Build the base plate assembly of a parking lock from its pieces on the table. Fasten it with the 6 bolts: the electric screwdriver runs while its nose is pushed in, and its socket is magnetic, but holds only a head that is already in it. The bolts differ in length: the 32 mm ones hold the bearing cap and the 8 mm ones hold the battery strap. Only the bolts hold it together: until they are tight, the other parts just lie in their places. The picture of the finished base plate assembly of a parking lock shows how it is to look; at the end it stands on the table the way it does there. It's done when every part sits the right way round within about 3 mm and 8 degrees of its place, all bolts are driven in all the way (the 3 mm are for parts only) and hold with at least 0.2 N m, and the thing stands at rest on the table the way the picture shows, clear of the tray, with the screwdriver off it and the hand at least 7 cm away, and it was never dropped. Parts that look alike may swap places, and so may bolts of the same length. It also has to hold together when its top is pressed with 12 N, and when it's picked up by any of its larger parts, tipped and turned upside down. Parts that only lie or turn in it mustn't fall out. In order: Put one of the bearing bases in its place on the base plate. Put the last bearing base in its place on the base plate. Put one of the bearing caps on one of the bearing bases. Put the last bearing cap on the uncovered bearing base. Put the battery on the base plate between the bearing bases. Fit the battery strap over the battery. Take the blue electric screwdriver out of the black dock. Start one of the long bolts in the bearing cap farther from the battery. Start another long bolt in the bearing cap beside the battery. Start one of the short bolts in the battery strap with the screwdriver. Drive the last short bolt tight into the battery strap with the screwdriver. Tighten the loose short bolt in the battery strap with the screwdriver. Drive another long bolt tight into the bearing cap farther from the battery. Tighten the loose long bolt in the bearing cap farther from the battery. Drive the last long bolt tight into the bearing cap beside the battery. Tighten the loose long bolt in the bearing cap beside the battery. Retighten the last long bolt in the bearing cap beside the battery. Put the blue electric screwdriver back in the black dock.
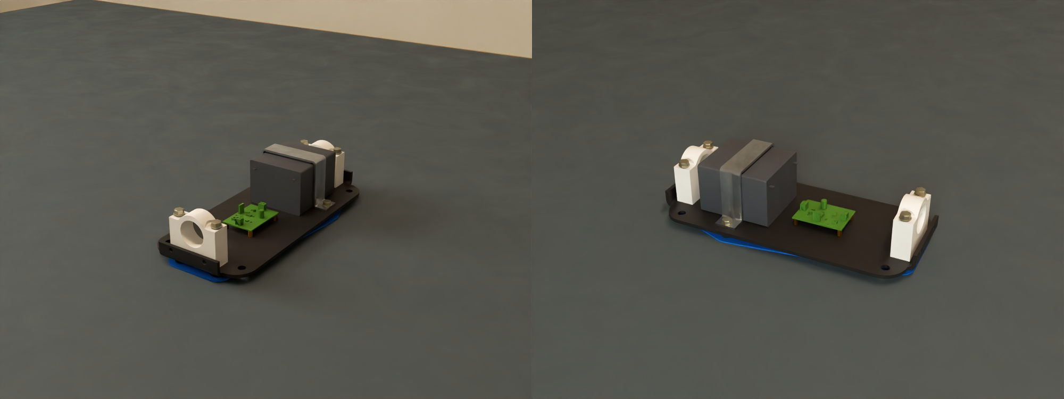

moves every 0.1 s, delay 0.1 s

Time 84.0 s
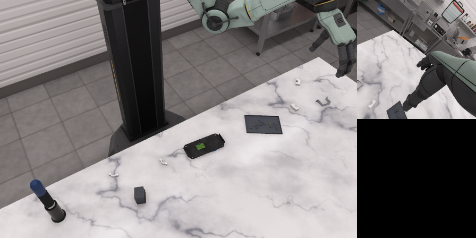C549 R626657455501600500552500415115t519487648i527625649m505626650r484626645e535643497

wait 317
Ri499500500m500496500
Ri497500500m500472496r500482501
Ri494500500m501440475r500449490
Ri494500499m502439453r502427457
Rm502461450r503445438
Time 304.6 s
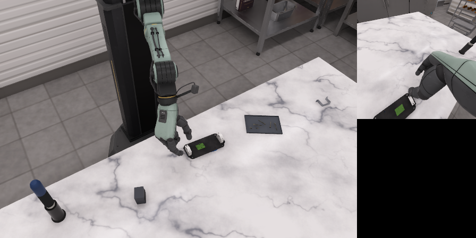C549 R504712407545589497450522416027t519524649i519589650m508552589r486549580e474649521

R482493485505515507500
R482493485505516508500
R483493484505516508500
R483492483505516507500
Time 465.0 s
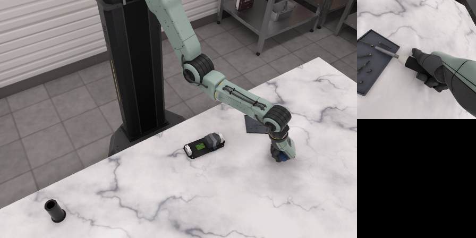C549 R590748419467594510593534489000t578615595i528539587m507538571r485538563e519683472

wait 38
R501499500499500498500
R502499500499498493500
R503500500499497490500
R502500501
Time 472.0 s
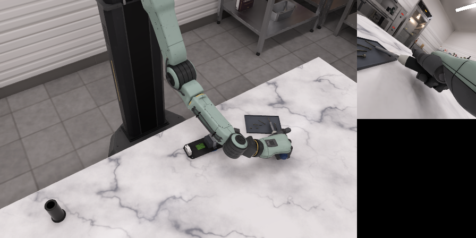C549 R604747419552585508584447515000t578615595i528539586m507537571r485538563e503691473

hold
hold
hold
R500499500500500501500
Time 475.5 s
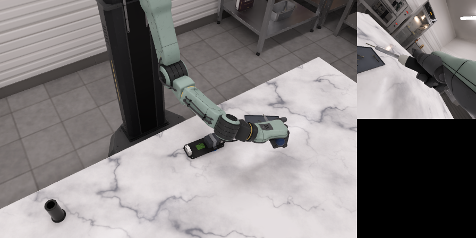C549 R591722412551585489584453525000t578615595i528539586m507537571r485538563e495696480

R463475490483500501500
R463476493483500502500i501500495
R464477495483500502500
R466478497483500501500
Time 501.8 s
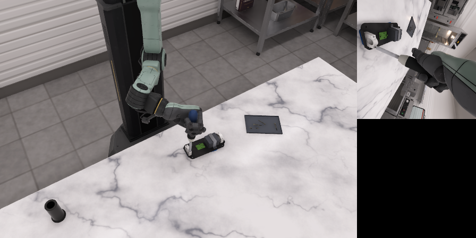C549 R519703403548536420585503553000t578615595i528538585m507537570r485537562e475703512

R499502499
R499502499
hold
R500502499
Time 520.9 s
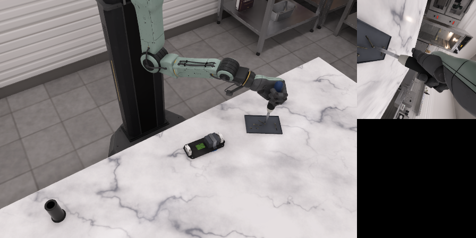C549 R599707442548534420585503553000t579615595i528538585m507537570r485537561e476703513

R500503500
R500502500
R499501500
R499501500
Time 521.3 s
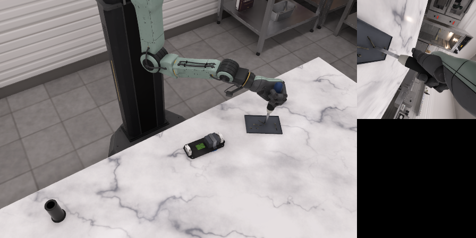C549 R599709442548534420585503553000t579615595i528538585m507537570r485537561e475703514

R499502500
R500502500
R499502500500503500500
R498501500500507500500
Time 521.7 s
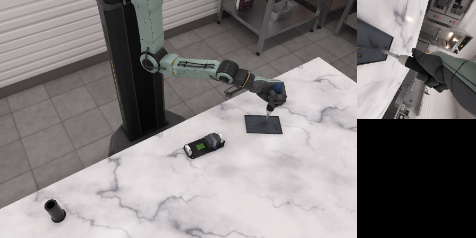C549 R599710442548534419585503552000t579615595i528538585m507537570r485537561e475703514

R496501500501510501500
R496501500501511501500
R496500500500512500500
R495500500500513500500
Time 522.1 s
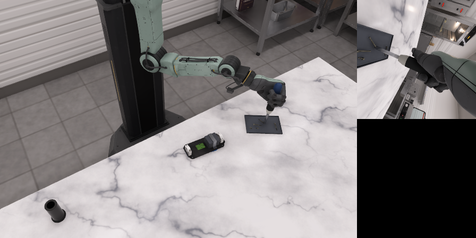C549 R597710441535535413592504539000t579615595i528538585m507537570r485537561e475703514

R495500500500514500500
R495500501499515500500
R495500501499516500500
R495500501500517500500
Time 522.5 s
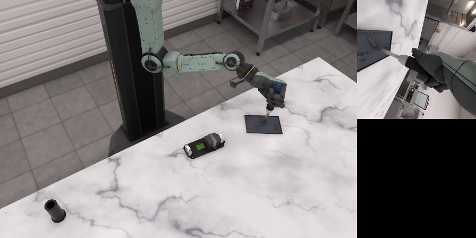C549 R594710441516535408598504518000t579615595i528538585m507537570r485537561e476703513

R495501501500517500500
R495501502500517500500
R494500503500517501500
R494500503500517501500
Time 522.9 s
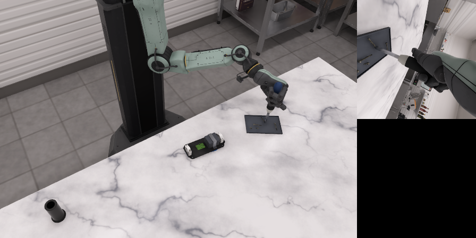C549 R590710442492535407600503493000t579615595i528538585m507537570r485537561e482703512

R495499503500515500500
R496499503500512500500
R497500503500508501500
R499500501500504501500
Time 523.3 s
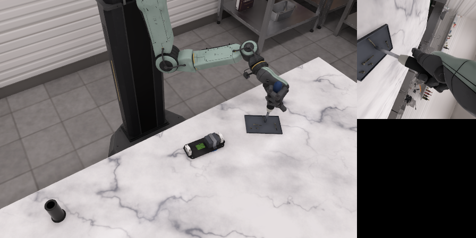C549 R588710443473535410596503473000t579615595i528538585m507537570r485537561e490702512

R500499500
R500498500
R500496500
R500492500
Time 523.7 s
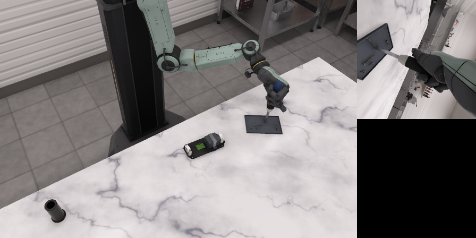C549 R587709444471534411596504471000t579615595i528538585m507537570r485537561e491702512

R500492501
hold
hold
R500499500500500499500
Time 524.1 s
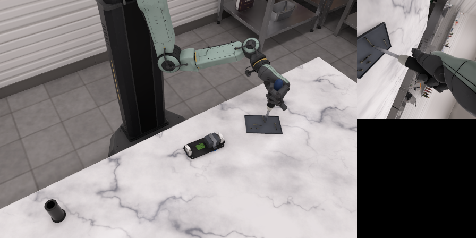C549 R587707444471534410596504471000t579615595i528538585m507537570r485537561e492702512

hold
R499499500
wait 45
R500500500
R499502501
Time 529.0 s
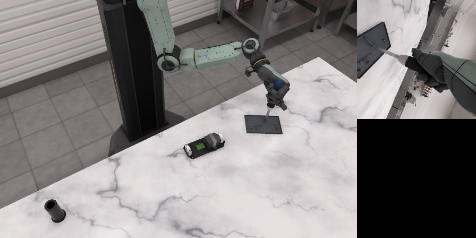C549 R587707444472534410596504471000t579615595i528538585m507537570r485537561e491702512

R499503501
R499502501501500500500
R499502500
R500502500
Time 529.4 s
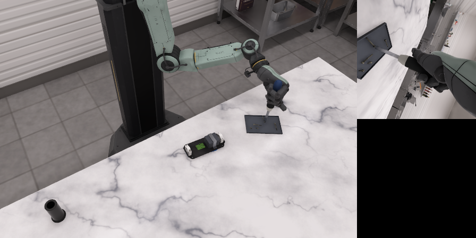C549 R587708444472534410596504471000t579615595i528538585m507537570r485537561e491702512

R501503500
R501503500
R499501499501501499500
R496501497501502499500
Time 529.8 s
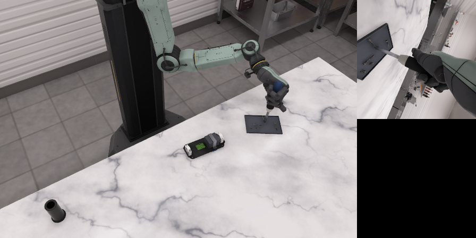C549 R587710444472534410596504471000t579615595i528538585m507537570r485537561e491702512

R494501496500503500500
R494500496500505500500
R495500498500506500500
R499500501500506501500
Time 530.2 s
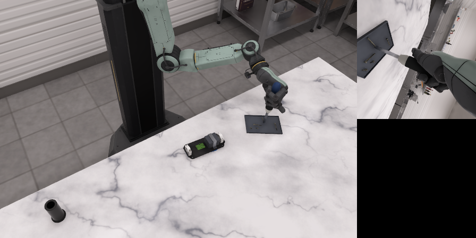C549 R585710443468535412594503466000t579615595i528538585m507537570r485537561e492702512

R502500503500506501500
R503500504499505500500
R503500504
R502500503500501500500
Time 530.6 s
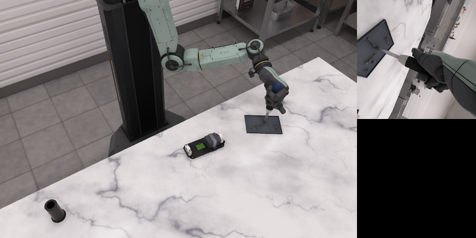C549 R585710444460535415591503458000t579615595i528538585m507537570r485537561e496701512

R501500501
hold
hold
R500498500
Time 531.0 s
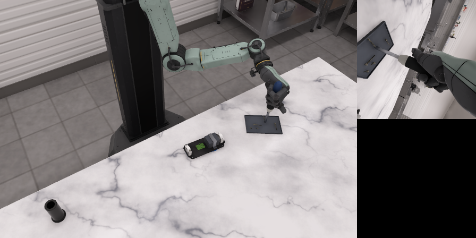C549 R585710444459535416591504458000t579615595i528538585m507537570r485537561e497701512

R500495500
R500492501
R500492501
hold
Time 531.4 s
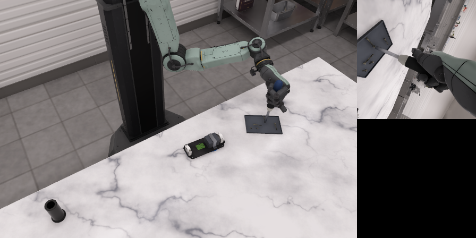C549 R585708444459534415591504458000t579615595i528538585m507537570r485537561e497701512

hold
hold
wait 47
R500498498502500500500
R500496493506500499500
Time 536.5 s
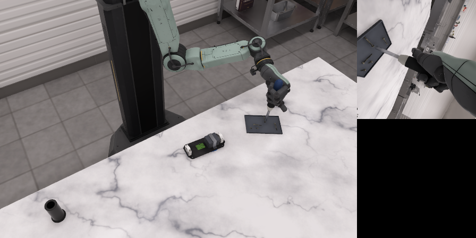C549 R585707444459534415591504458000t579615595i528538585m507537570r485537561e497701512

R499496487511500499500
R499501482516500499500
R499506479519500498500
R498509478519500498500
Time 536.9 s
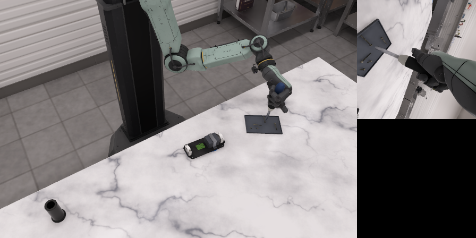C549 R585707439460547421591509459000t579615595i528538585m507537570r485537561e500700509

R499511479519500498500
R499512479519500498500
R499514480519500498500
R499517482520500498500
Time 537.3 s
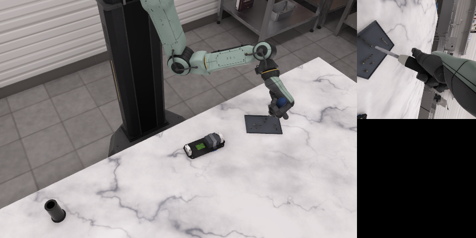C549 R585714430461567437591518463000t579615595i528538585m507537570r485537561e505698503

R500518484520500498500
R499519485519500498500
R499519487519500498500
R499520488519500498500
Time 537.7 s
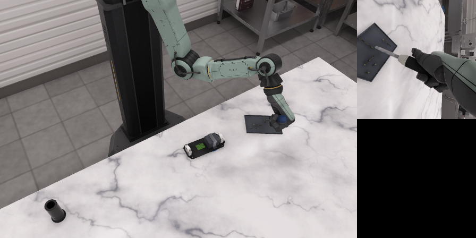C549 R584723424462583459591527469000t579615595i528538585m507537570r485537561e509695494

R499522489519500498500
R499523491519500497500
R500524494519500497500
R500524496519500498500
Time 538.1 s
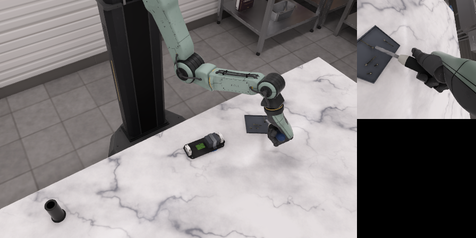C549 R584733420464592484592532478000t579615595i528538585m507537570r485537561e512692484

R500522496517500498500
R500520497513500498500
R499517499509500498500
R499512500
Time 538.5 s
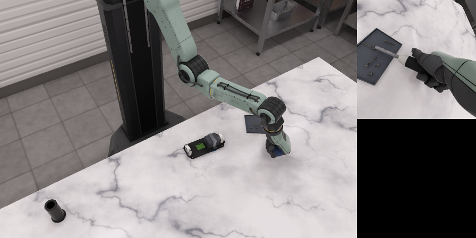C549 R584744419465594507593535486000t579615595i528538585m507537570r485537561e515687475

R500507500
hold
hold
hold
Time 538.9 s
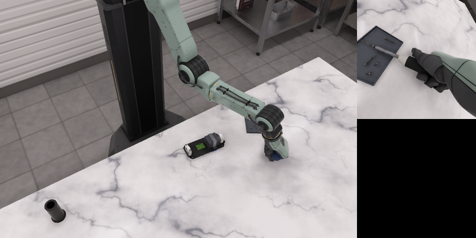C549 R584748419466594511593535487000t579615595i528538585m507537570r485537561e514686474

hold
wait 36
R500499502
R500499504
R499499504
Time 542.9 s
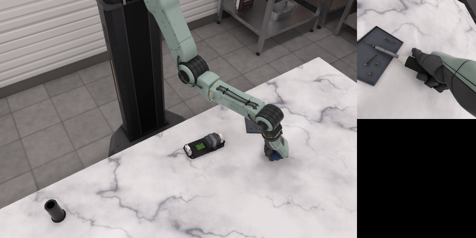C549 R584748420467594511593535487000t579615595i528538585m507537570r485537561e514687474

R499499504
R500499504500500500500
R501500503500499498500
R503501501500497492500
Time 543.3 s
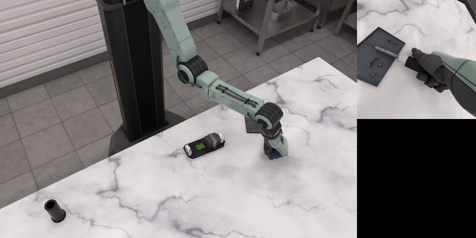C549 R584748421467594510593534487000t579615595i528538585m507537570r485537561e514688475

R504501500499496487500
R505501500499496485500
R506501500499496484500
R506501499499495484500
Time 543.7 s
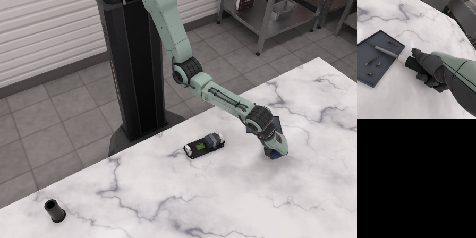C549 R587749421484598508598516493000t579615595i528538585m507537570r485537561e509690477

R505500499499496486500
R503499500499498492500
R500498500
R500498497
